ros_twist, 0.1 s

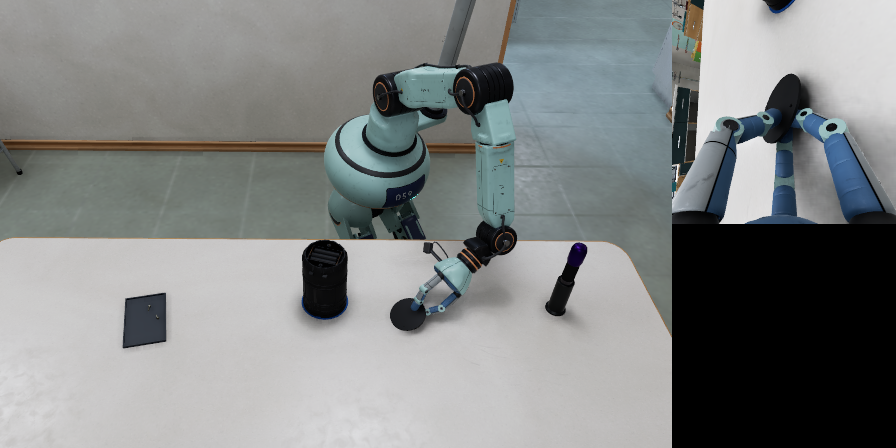R 441 -277 24, -2 -85 -53, 2 53 -85, 1, tips 0 -11 147, 7 4 146, -5 4 147. Base. Camera 1109 -948 1109, -63 41 -66, 53 85 1

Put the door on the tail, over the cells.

twist: {linear: {x: 0.000, y: 0.000, z: 0.020}, angular: {x: 0.00, y: 0.00, z: 0.00}}
gripper: {position: 0.000}
thumb: {thumb_x: 0.000, thumb_y: 0.000, thumb_z: 0.000}
index: {index_x: 0.000, index_y: 0.000, index_z: 0.000}
middle: {middle_x: 0.000, middle_y: 0.000, middle_z: 0.000}
cmd_vel: {linear: {x: 0.000, y: 0.000}, angular: {z: 0.00}}
